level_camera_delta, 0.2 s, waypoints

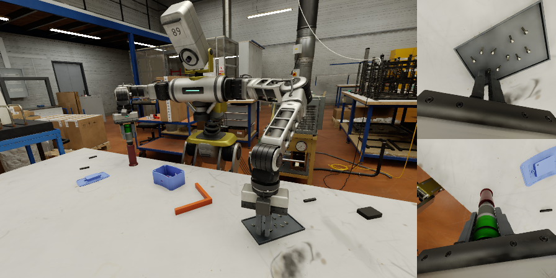R -422 247 967, 0 100 0, -82 0 -57, 35. L 130 387 434, 0 100 -1, 93 0 -36, 9. Base. Camera 406, -1 28 96, 100 5 0

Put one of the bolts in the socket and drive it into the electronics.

R500500500500500500490 L500502500500500500501
